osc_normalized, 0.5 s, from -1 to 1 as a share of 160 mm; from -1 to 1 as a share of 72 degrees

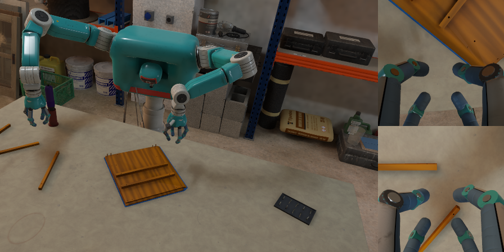R 501 -395 137, 0 0 -100, 1 100 0, 41, tips 0 -27 124, 28 0 123, 0 28 123, -27 0 123. L 429 198 131, 0 0 -100, 51 -86 0, 42, tips 0 27 123, 28 0 123, 0 -28 123, -28 0 123. Base. Camera 1563 344 915, -84 -7 -53, -15 98 12

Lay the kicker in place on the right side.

[0.067, -0.256, -0.216, 0.000, 0.000, 0.000, 0.34, 0.000, 0.000, 0.000, 0.000, 0.000, 0.000, 0.000, 0.000, 0.000, 0.000, 0.000, 0.000, 0.001, 0.000, 0.003, 0.000, 0.000, 0.000, 0.33, 0.000, 0.000, 0.000, 0.000, 0.000, 0.000, 0.000, 0.000, 0.000, 0.000, 0.000, 0.000, 0.000, 0.000, 0.000]
